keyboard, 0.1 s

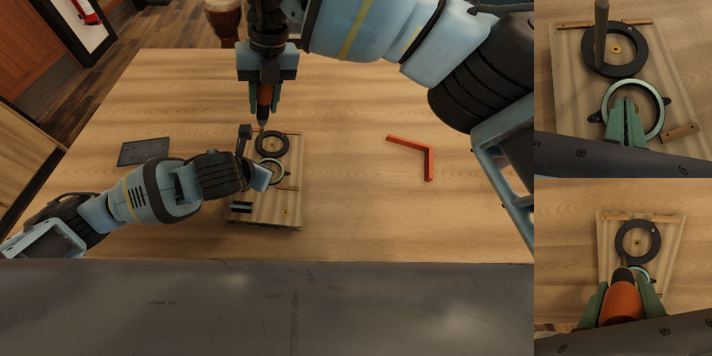R -9 284 362, -8 100 -5, 98 8 17, 36. L -11 425 285, 34 75 57, 86 -1 -51, 2. Base. Camera 474, 0 86 51, 100 0 0

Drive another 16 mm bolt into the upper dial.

R> r1 w1 q3 x9 L> x2
